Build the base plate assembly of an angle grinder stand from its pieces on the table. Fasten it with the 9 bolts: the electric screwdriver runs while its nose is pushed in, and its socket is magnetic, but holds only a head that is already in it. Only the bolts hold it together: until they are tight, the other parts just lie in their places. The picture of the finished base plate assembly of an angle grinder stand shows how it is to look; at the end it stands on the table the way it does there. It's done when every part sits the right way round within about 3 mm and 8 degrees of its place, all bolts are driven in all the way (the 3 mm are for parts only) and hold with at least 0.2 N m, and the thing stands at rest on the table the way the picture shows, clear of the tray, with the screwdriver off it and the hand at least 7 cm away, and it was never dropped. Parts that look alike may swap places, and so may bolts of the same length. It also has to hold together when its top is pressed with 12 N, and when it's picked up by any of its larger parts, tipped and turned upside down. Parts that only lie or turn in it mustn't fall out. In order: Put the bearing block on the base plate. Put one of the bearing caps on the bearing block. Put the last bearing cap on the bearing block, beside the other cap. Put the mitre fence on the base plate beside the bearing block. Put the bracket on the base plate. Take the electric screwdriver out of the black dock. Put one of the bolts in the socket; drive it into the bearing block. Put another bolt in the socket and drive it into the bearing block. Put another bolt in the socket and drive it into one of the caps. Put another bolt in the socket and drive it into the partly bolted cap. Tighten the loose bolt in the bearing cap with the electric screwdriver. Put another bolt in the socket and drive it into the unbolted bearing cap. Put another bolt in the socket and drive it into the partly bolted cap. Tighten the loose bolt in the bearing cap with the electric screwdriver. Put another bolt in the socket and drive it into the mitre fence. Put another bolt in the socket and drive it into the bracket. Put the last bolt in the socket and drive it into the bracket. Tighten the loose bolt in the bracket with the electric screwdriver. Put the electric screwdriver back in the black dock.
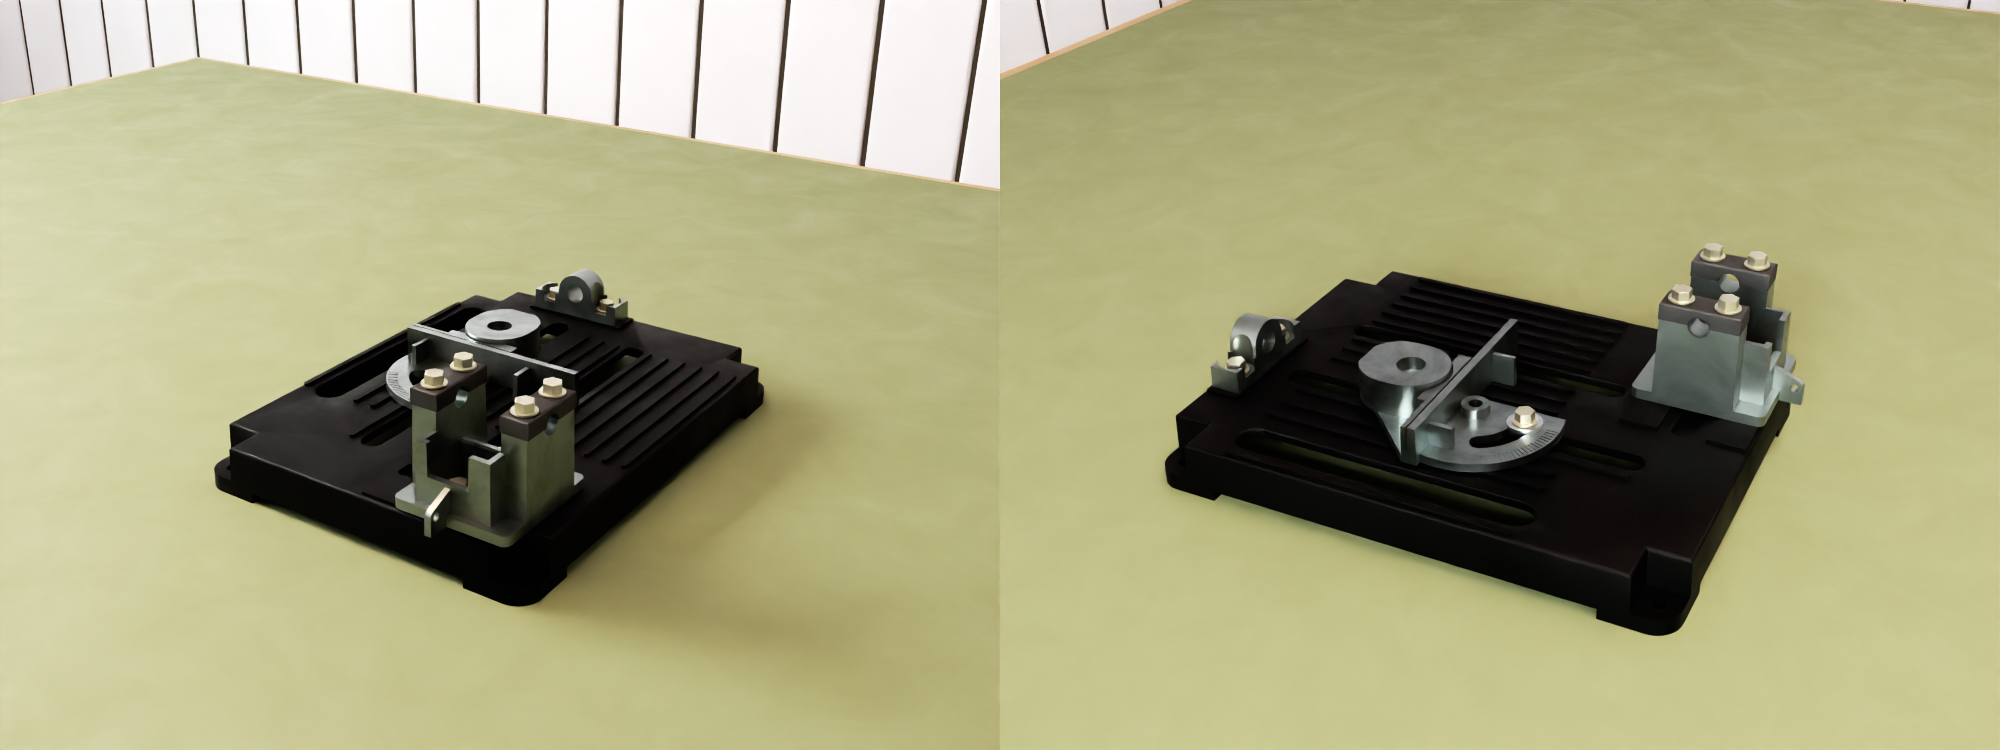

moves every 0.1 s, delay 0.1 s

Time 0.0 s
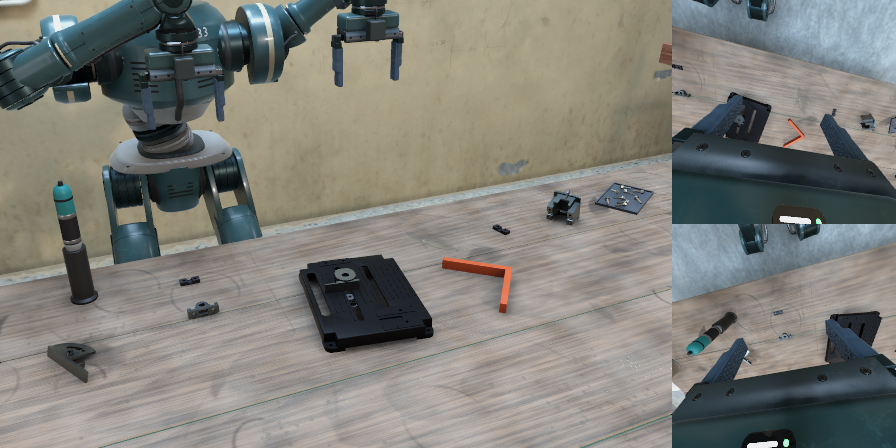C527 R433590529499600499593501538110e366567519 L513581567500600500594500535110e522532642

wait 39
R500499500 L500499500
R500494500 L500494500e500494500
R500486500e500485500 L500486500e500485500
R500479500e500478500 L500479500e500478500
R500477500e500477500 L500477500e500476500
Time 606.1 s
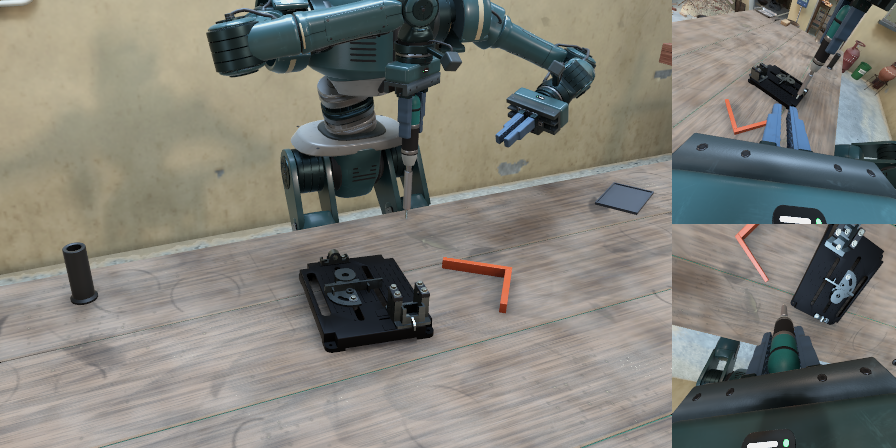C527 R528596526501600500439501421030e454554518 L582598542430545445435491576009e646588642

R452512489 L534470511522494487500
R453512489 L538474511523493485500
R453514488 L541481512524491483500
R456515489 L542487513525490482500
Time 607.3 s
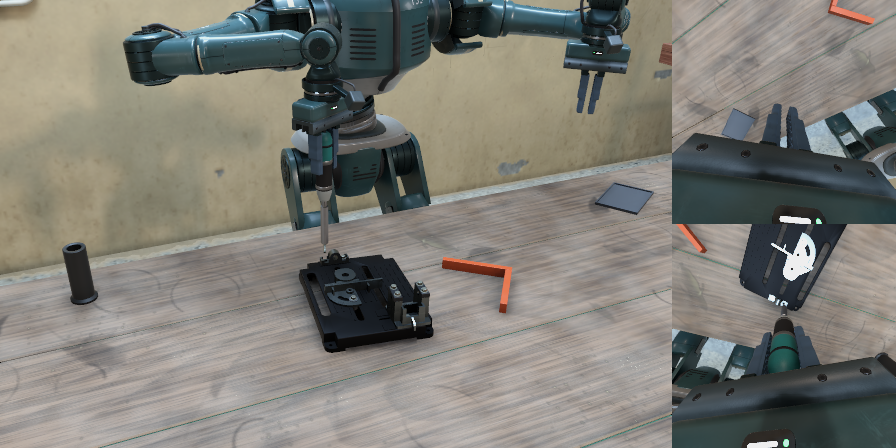C527 R494609518501600500439501421030e420562533 L623595556499600498406500533009e650566623

L502504500
L500502500
hold
hold
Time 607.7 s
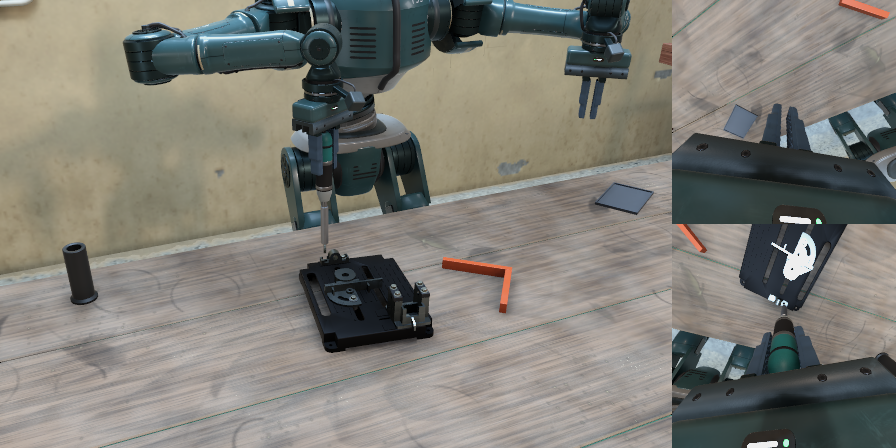C527 R494608518501600500439501421030e420561533 L623596556500600500406500533009e650565623

hold
hold
hold
hold
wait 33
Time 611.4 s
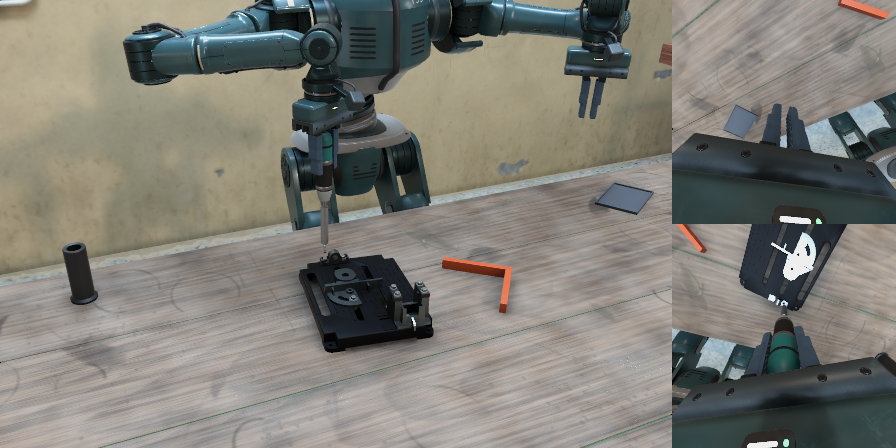C527 R494608518501600500439501421030e420561533 L623596556500600500406500533009e650565623

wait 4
R500500500
R501501501
R501503501
R501504500
R500506499
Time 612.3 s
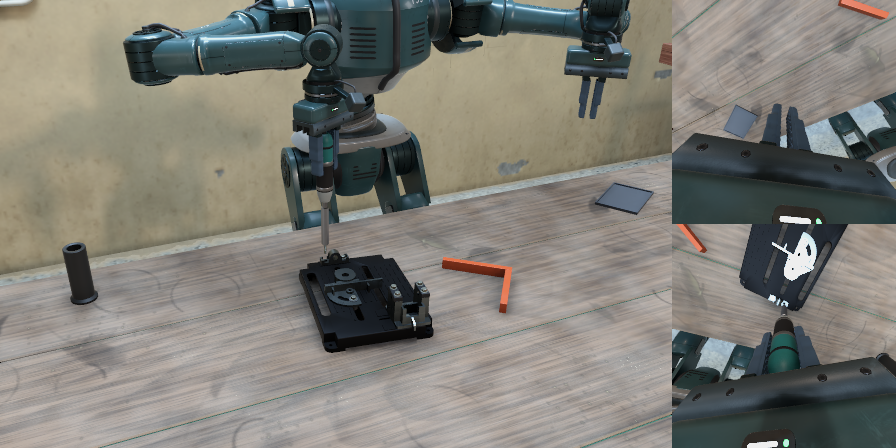C527 R494609518501600500439501421030e420561533 L623596556500600500406500533009e650565623

R500506499
R500506500
R501505500
R500505500
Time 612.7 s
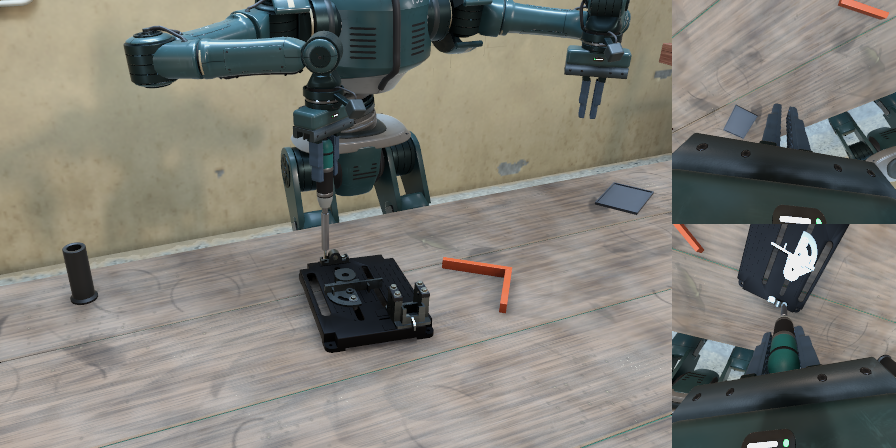C527 R494612518501600500439501421030e420563533 L623596556500600500406500533009e650565623

R500504500
hold
hold
hold
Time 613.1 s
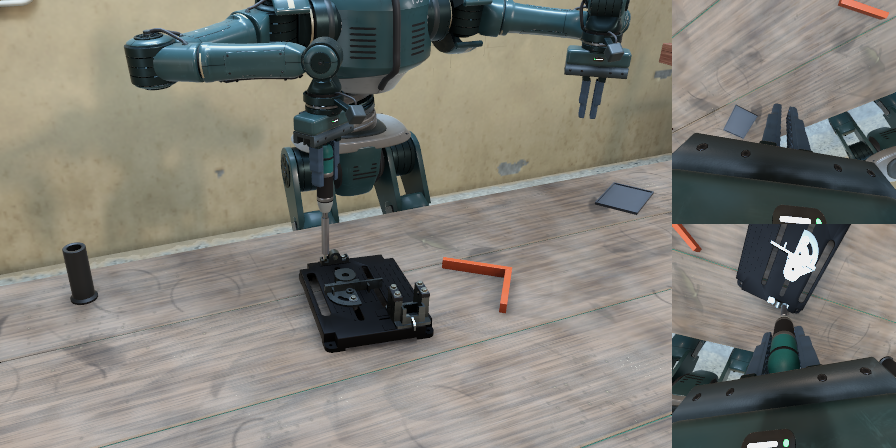C527 R494614518501600500439501421030e420563533 L623596556500600500406500533009e650565623

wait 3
R500500500
R500502500
R500504501
R501504500
R501504500
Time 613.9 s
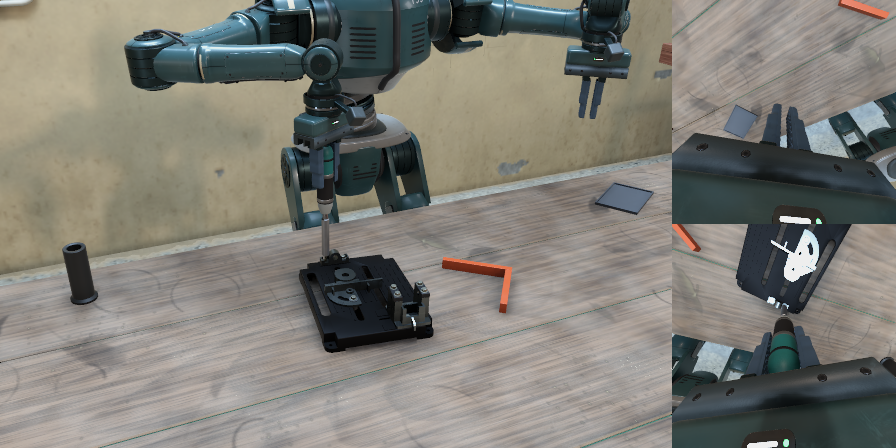C527 R494615518501600500439501421030e420564533 L623596556500600500406500533009e650565623

hold
R500501500
hold
hold
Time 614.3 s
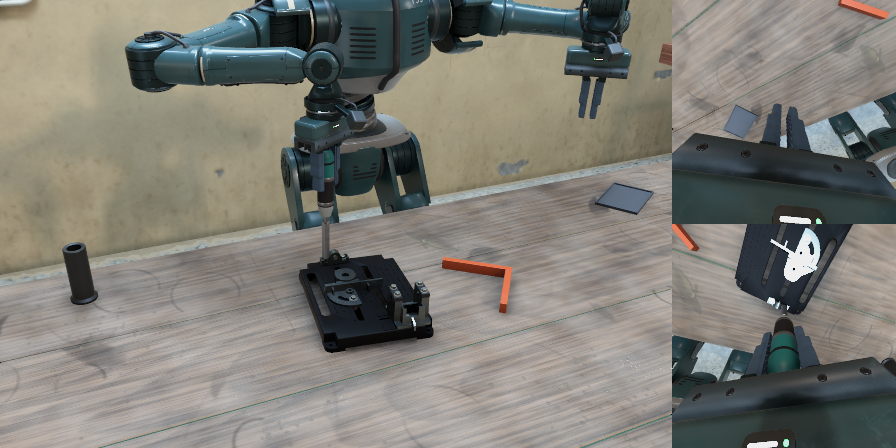C527 R495616518501600500439501421030e420564533 L623596556500600500406500533009e650565623

hold
R500500501
hold
R499500501
R499500500
R498501499
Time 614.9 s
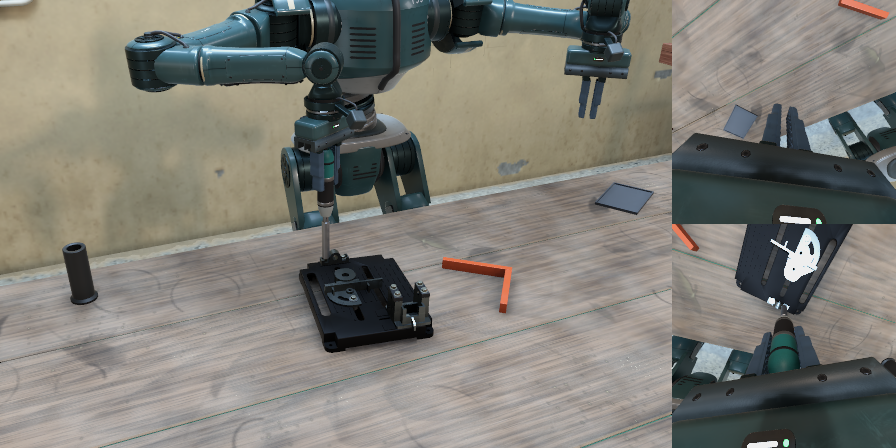C527 R494616518501600500439501421030e420564533 L623596556500600500406500533009e650565623

R499501498
R500501498
R501501498
R502501499499500500500
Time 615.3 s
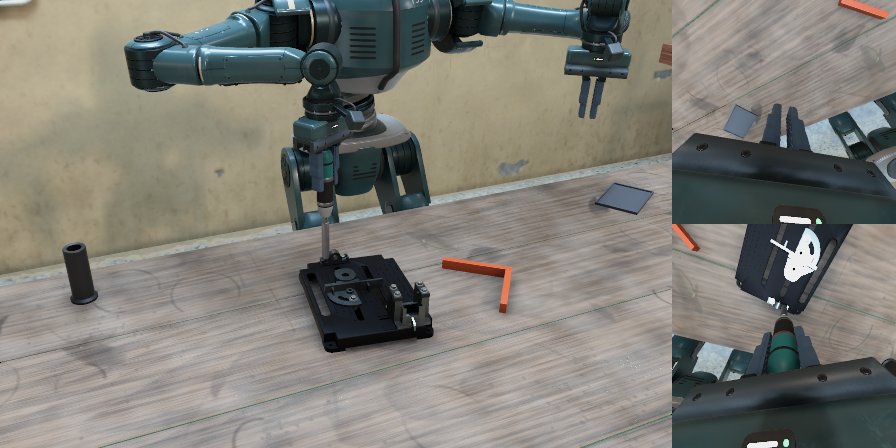C527 R494616518501600501439501421030e420564533 L623596556500600500406500533009e650565623

R502501500
R502501501
R501501502
hold
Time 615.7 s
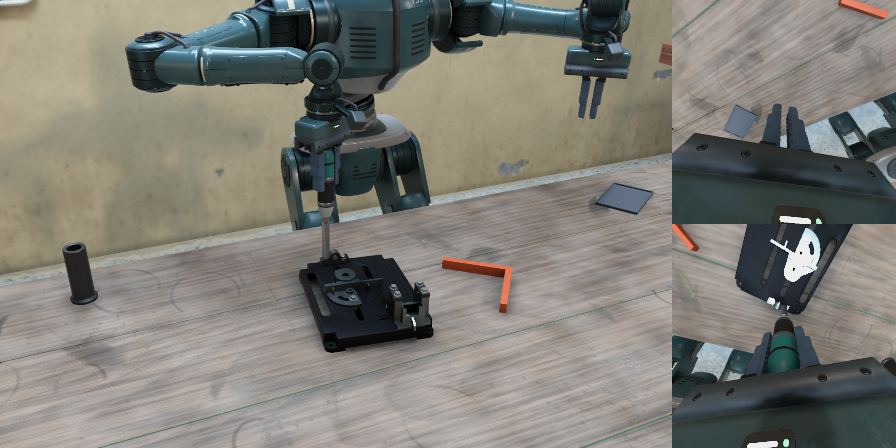C527 R495616518500600501439501421030e421564533 L623596556500600500406500533009e650565623

R500501500
R500502499
R500503499
R500504499
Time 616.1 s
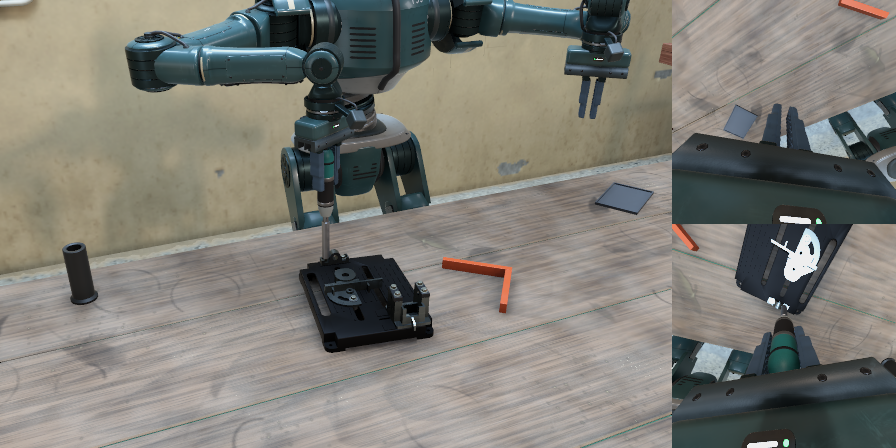C527 R495616518501600500439501421030e420564533 L623596556500600500406500533009e650565623

R500505499
R501505499
hold
R500504500
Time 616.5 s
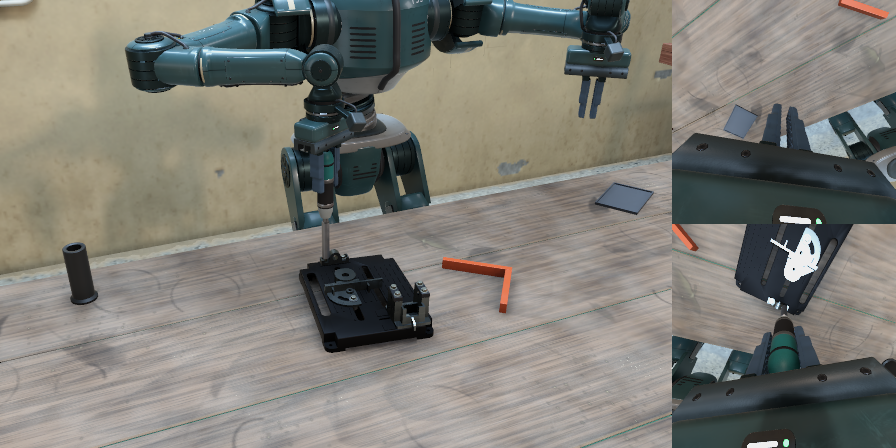C527 R495617518501600500439501421030e420564533 L623596556500600500406500533009e650565623

hold
R500504499
R501504499
R501504500
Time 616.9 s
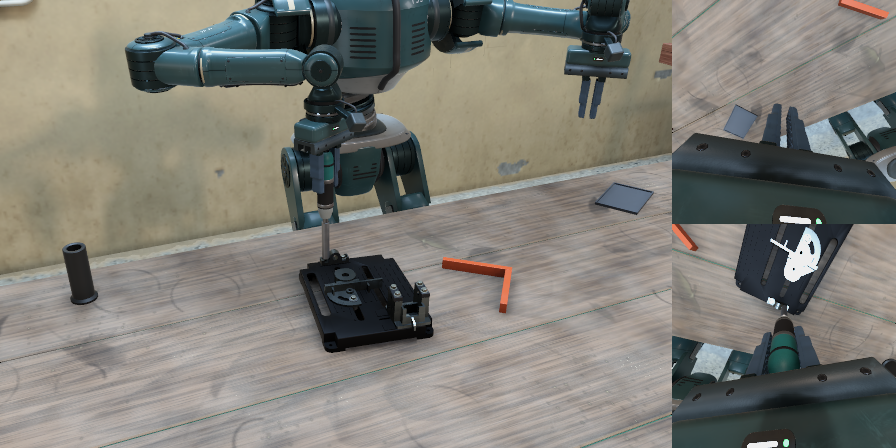C527 R494617518501600501439501421030e420564533 L623596556500600500406500533009e650565623

hold
R500504500
hold
R501505499
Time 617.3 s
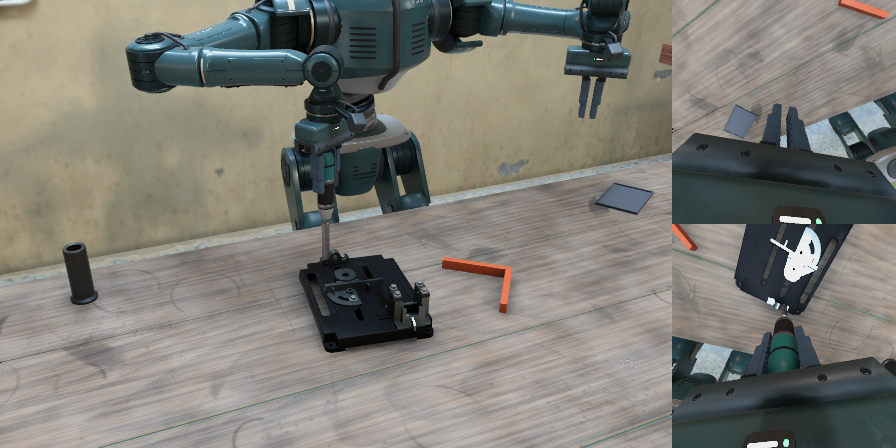C527 R495617518501600500439501421030e420564533 L623596556500600500406500533009e650565623

hold
hold
R500504500
R500505500
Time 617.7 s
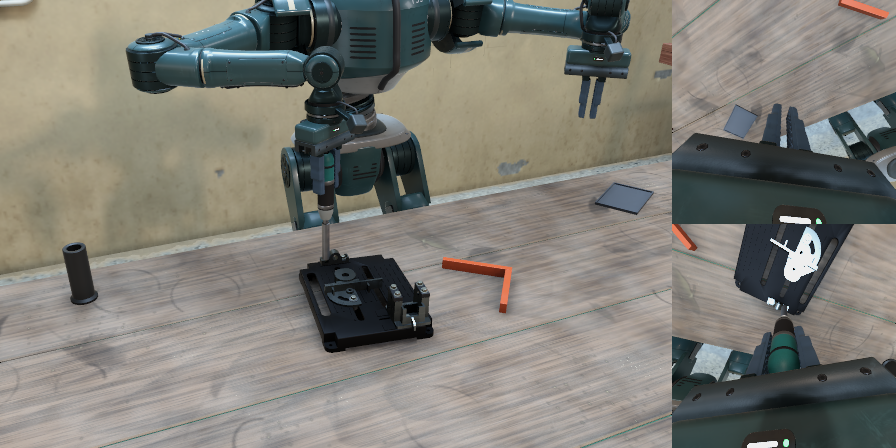C527 R495618518500600501439501421030e421565533 L623596556500600500406500533009e650565623

hold
hold
hold
R500505500
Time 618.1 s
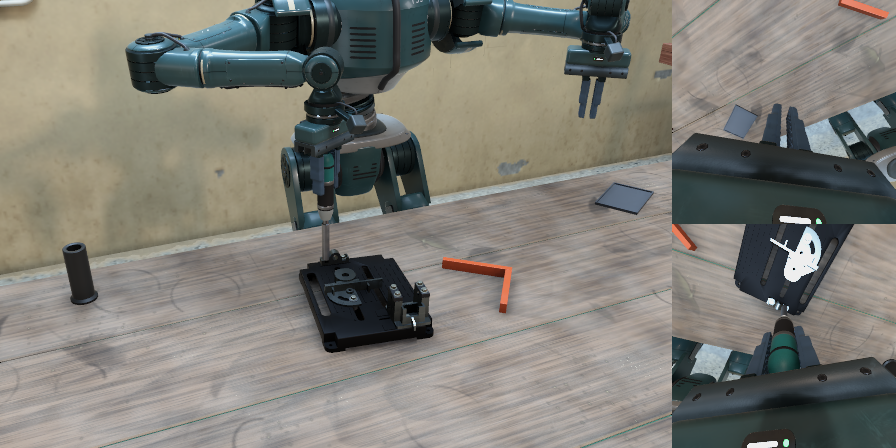C527 R495618518501600500439501421030e420565533 L623596556500600500406500533009e650565623

hold
hold
hold
R500505499
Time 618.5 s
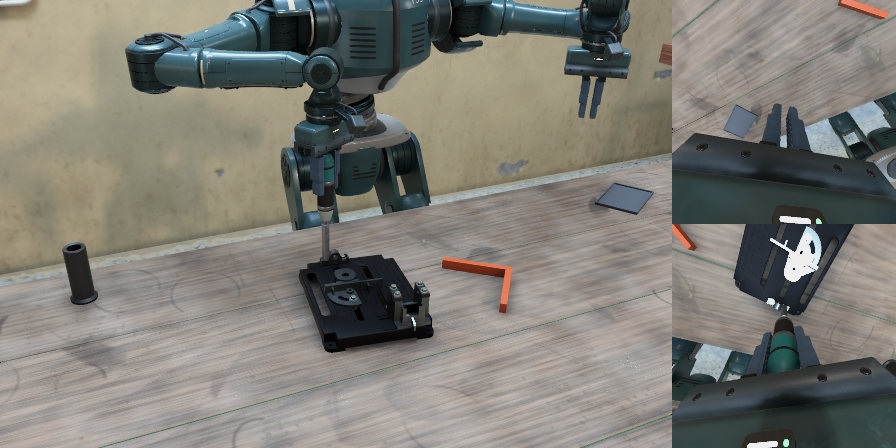C527 R495618518501600500439501421030e420565533 L623596556500600500406500533009e650565623

hold
R501505500
R501505500
R500505500
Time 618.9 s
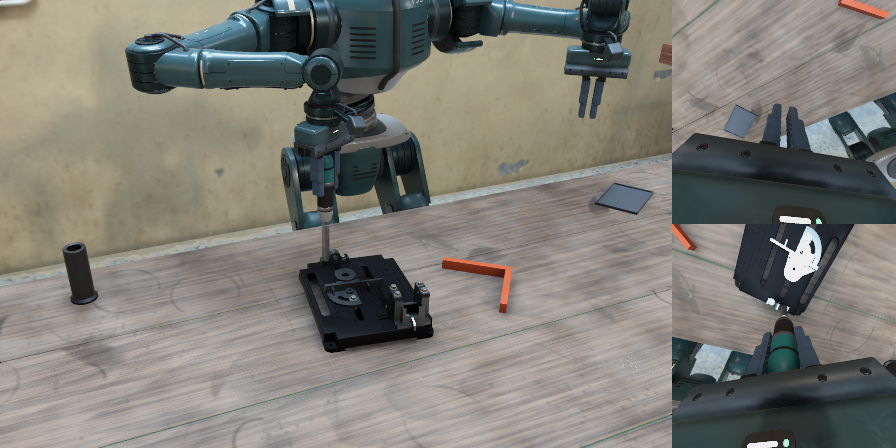C527 R495619518501600500439501421030e420565533 L623596556500600500406500533009e650565623

hold
hold
hold
hold
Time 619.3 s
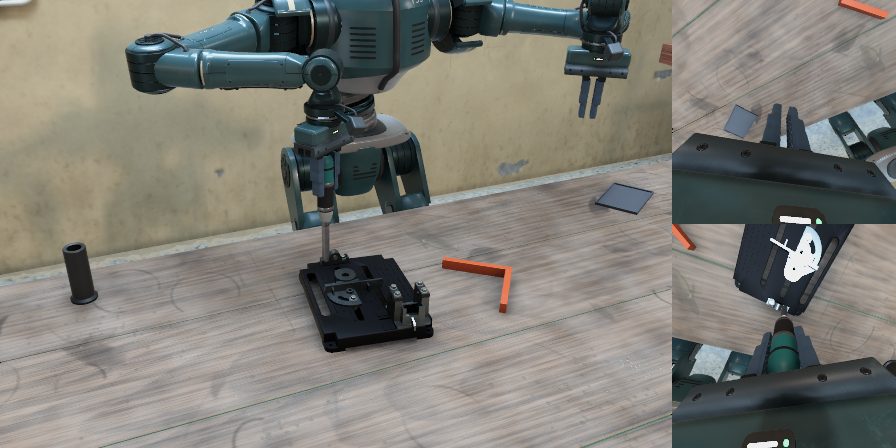C527 R494619518501600500439501421030e420565533 L623596556500600500406500533009e650565623

hold
hold
hold
hold
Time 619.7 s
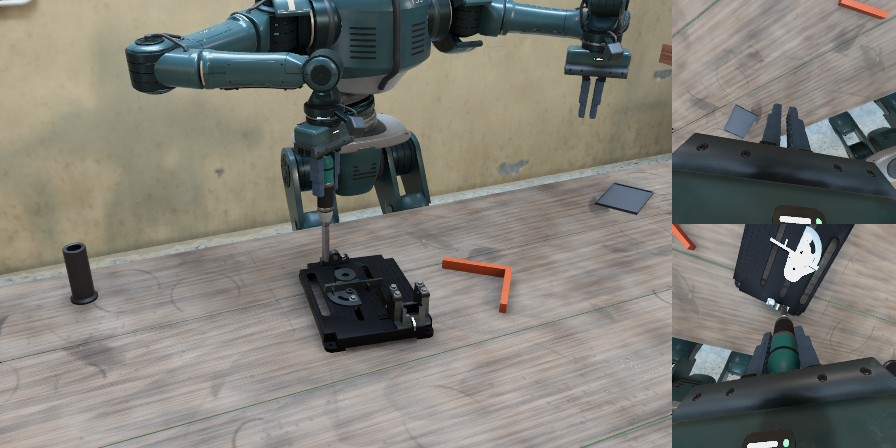C527 R494619518501600500439501421030e420565533 L623596556500600500406500533009e650565623

hold
R500502499
R500499499
R500494500
R500489500
R501483500
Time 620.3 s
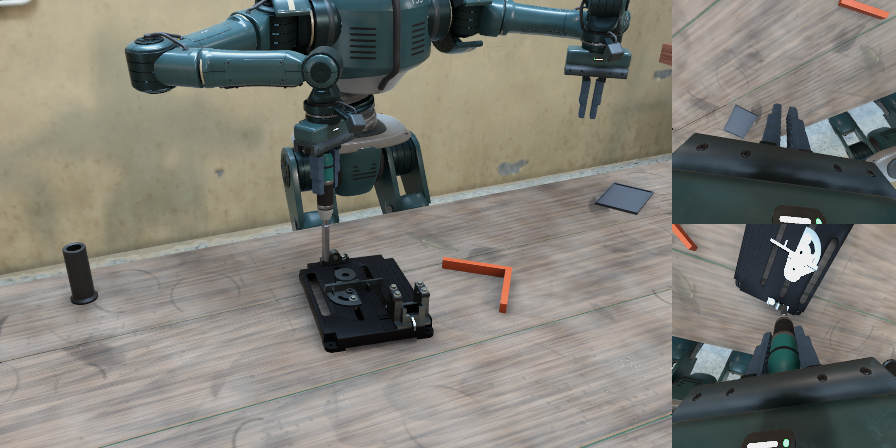C527 R494617518501600500439501421030e420564533 L623596556500600500406500533009e650566623

R503478500
R509482502
R517490504
R520499504
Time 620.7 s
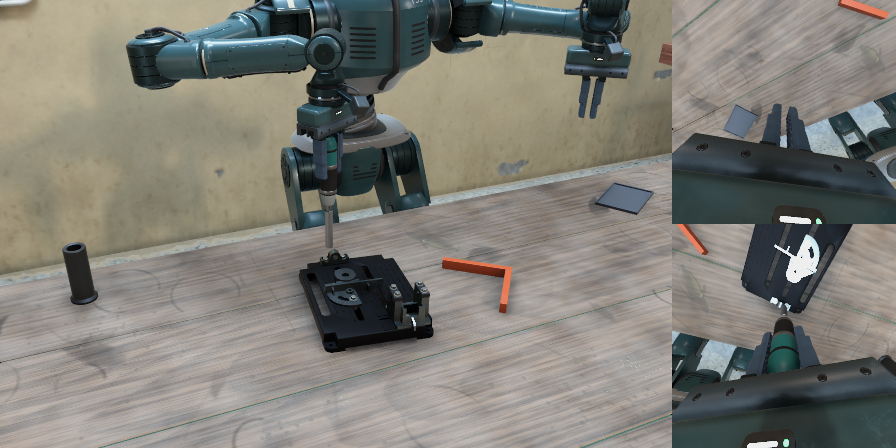C527 R498610519501600500439501421030e423562531 L623596556500600500406500533009e650565623

R516506503
R509511502
R503514501
R500513500
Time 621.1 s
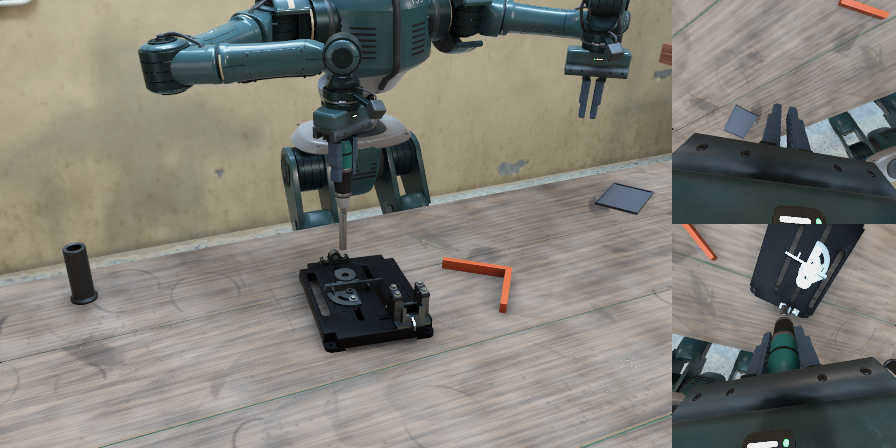C527 R503614520501600500439501421030e427564528 L623596556500600500406500533009e650565623

R500509500
R500505500
R500504501
hold
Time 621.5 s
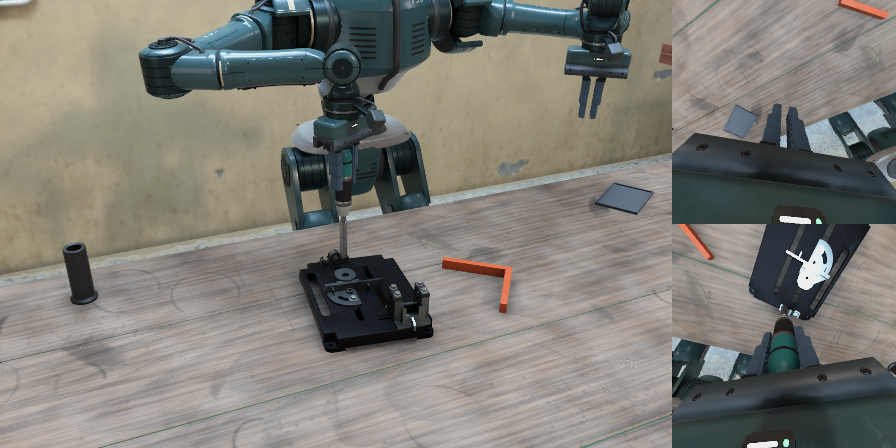C527 R503617520501600500439501421030e427566528 L623596556500600500406500533009e650565623

hold
R499503500
hold
hold
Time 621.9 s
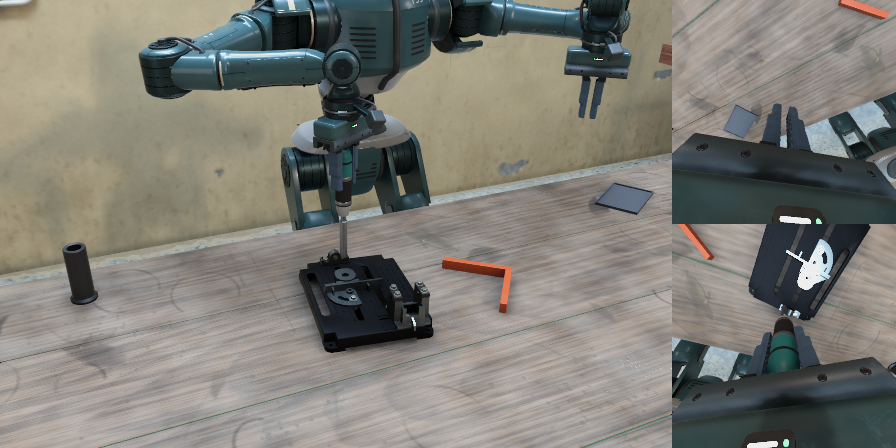C527 R503617520501600500439501421030e427566529 L623596556500600500406500533009e650565623

hold
hold
hold
hold
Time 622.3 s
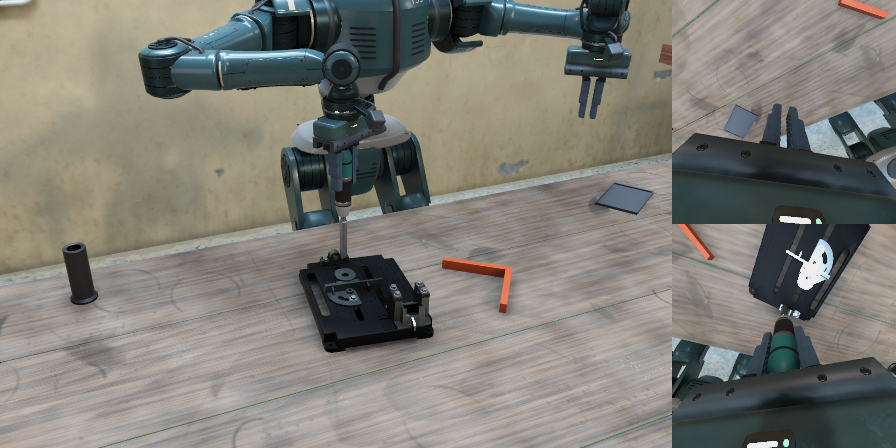C527 R503617520501600500439501421030e427566529 L623596556500600500406500533009e650565623

R500503501
R500504501
R500506501
hold
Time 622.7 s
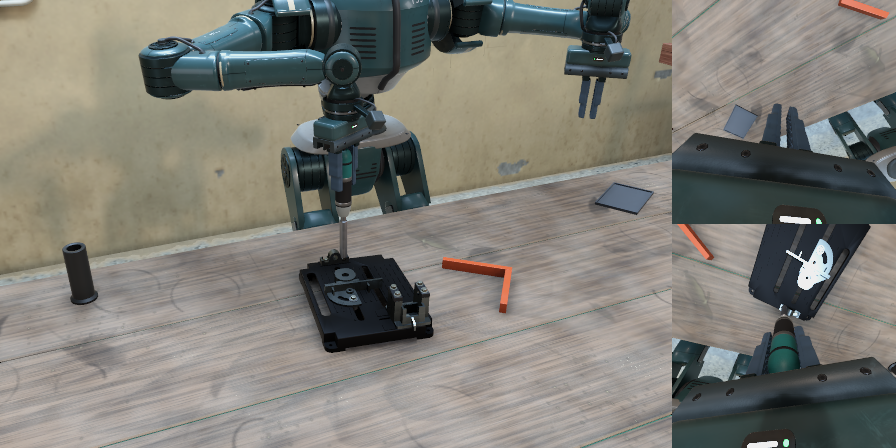C527 R503617520501600499439500421030e427566529 L623596556500600500406500533009e650565623

R501505500
hold
R500505501e500498500
hold
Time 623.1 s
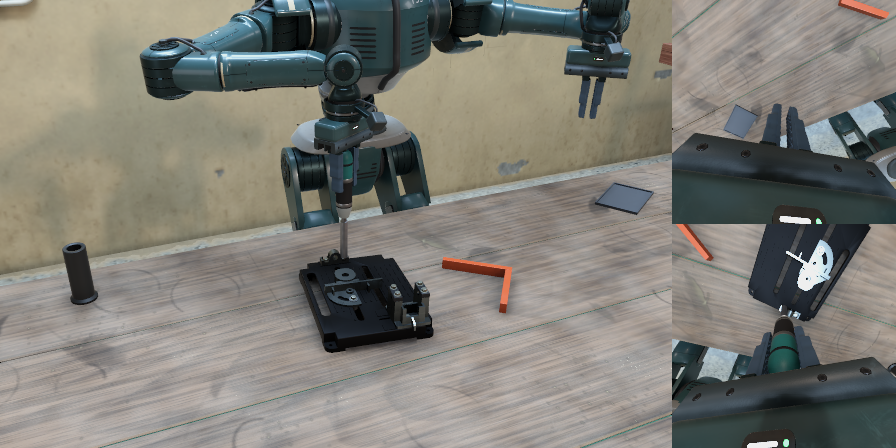C527 R503617520501600499439500421030e427565528 L623596556500600500406500533009e650566623

R499506502
hold
hold
hold
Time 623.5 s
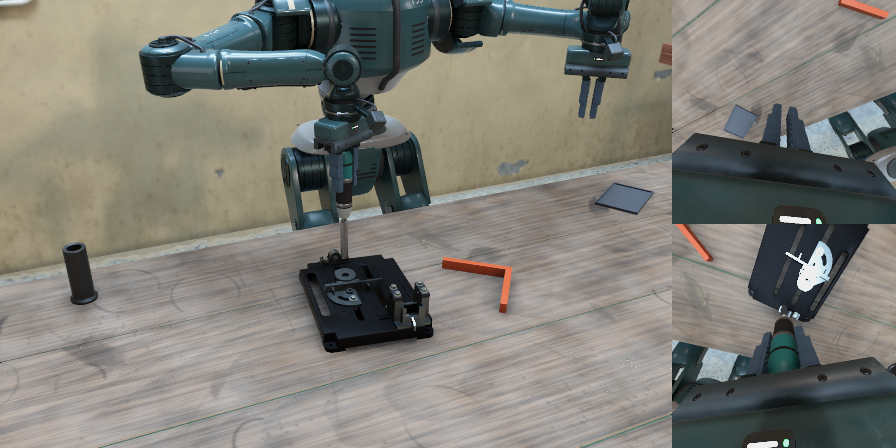C527 R503617520501600498439499421030e427565528 L623596556500600500406500533009e650566623

hold
R499507502
hold
hold
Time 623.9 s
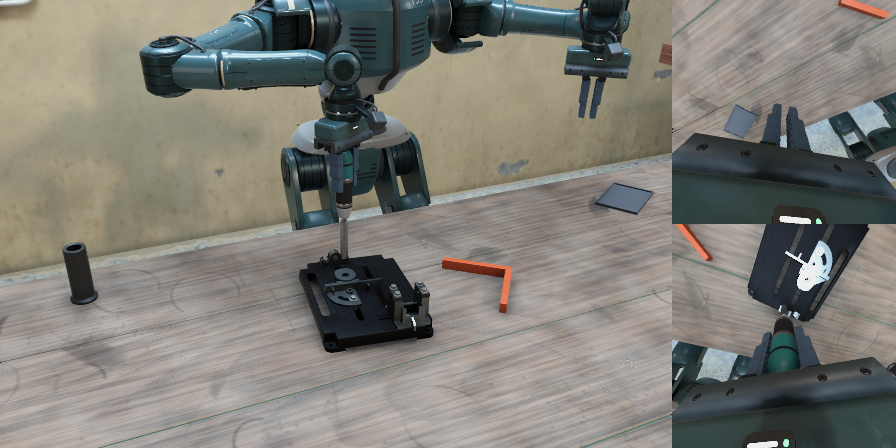C527 R503617519501600498439499421030e427565528 L623596556500600500406500533009e650566623

hold
R500508503
R500500500500500500500
hold
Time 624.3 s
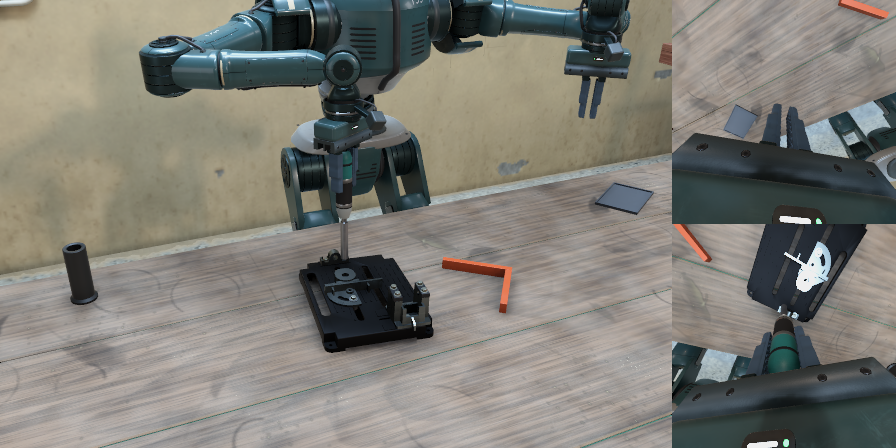C527 R503617519500600496439497421030e428565528 L623596556500600500406500533009e650566623

R500502501
hold
hold
hold
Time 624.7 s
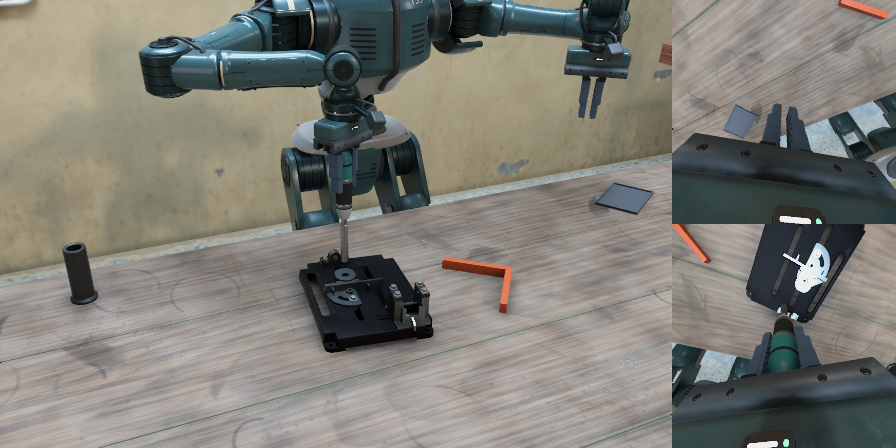C527 R503618519501600496439498421030e427565528 L623596556500600500406500533009e650566623

R500499501
hold
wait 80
R500498501
R500496501
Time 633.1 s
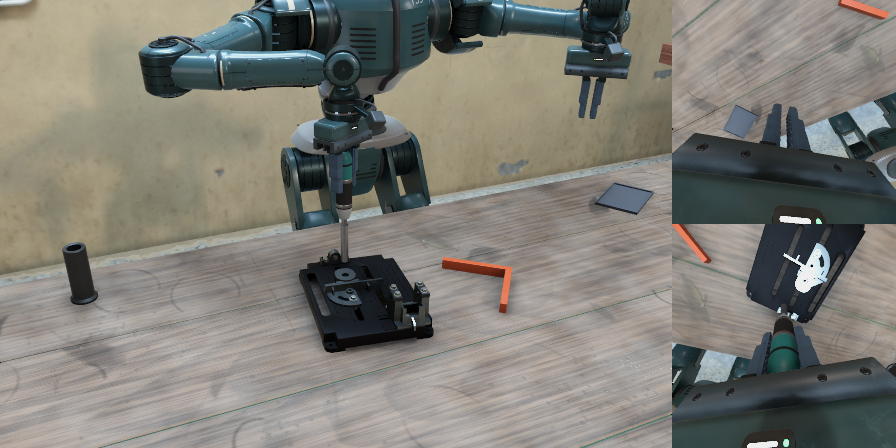C527 R503618519501600496439498421030e427565528 L623596556500600500406500533009e650566623

R500493501
R500491501
R500491500
R500492499
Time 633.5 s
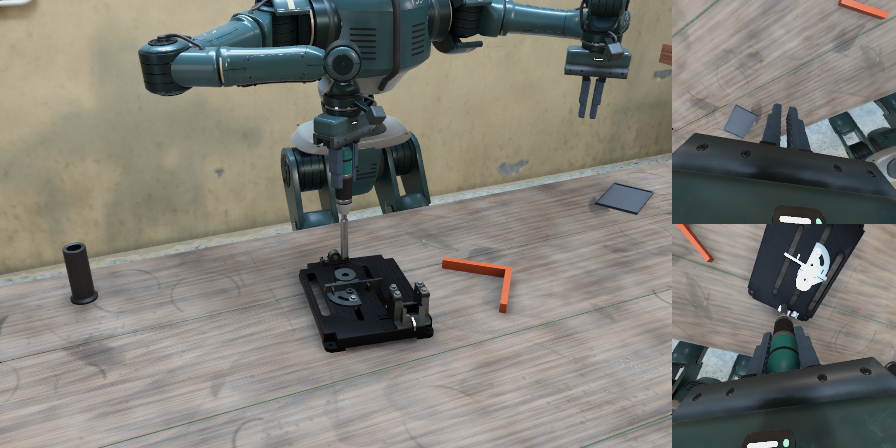C527 R503615519501600498439499421030e427564528 L623596556500600500406500533009e650566623

R500494499
hold
hold
R500499500
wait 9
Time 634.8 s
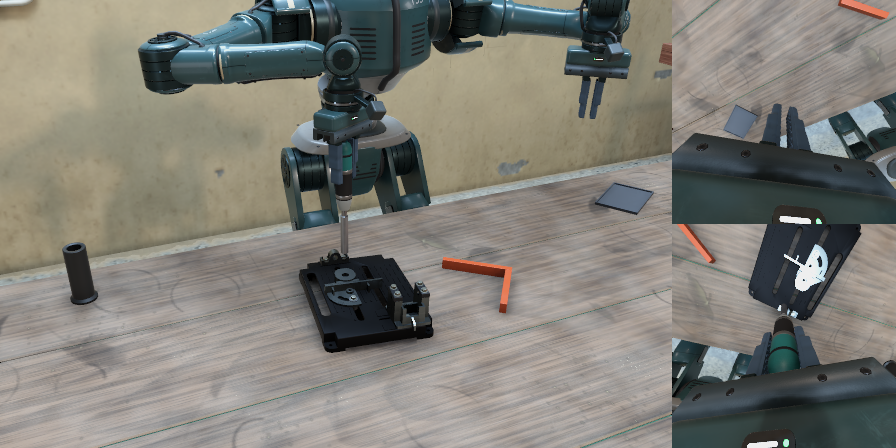C527 R503613519501600497439499421030e427563528 L623596556500600500406500533009e650566623

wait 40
R500499501 L497501499499501501500
R500499501501500500500 L492503498497502504500
R500499502 L483507496494504507504
R499498503502500501500 L471511494491507511500
R499498503502500501500 L460515491488509513509
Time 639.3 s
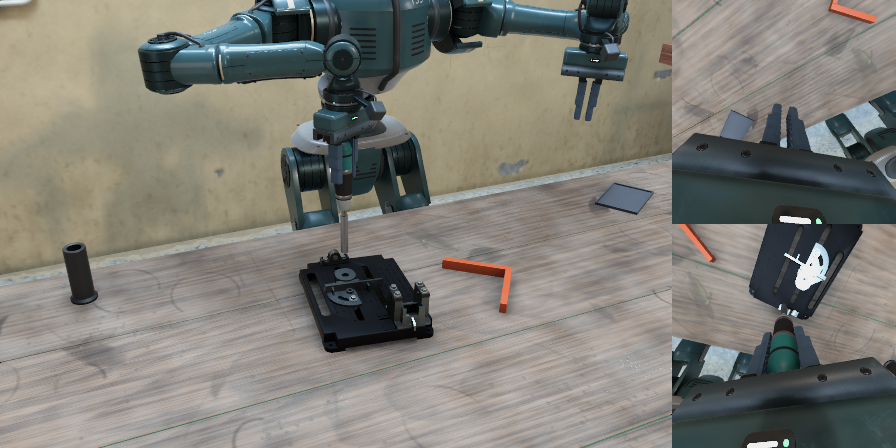C527 R503613520501600499439499421030e427563528 L618598555493600494407496537013e650568625

R500498502502500500500 L455517488487509514500
L452518487487509513508
L450519487487508512500
L449519488488507511508
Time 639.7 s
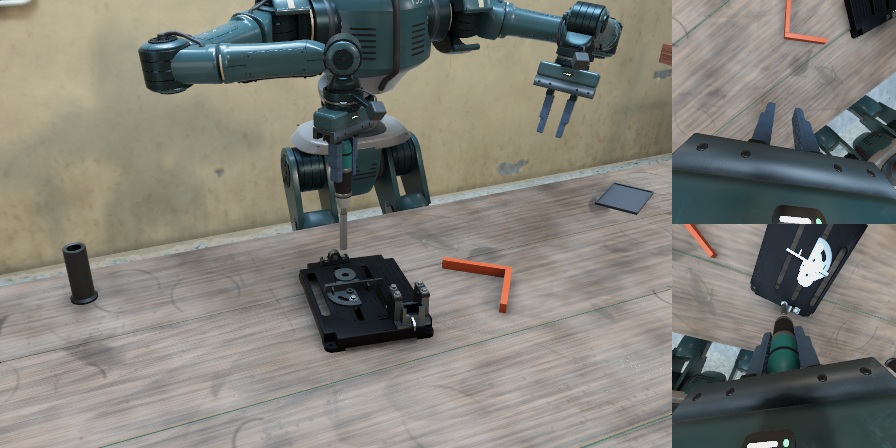C527 R502613520500600501439501421030e428563528 L599605550473594479415487551029e649574625

L449519488488507510500
L450520487488507510507
L451521488489506509500
L452521489489505508507e490523488
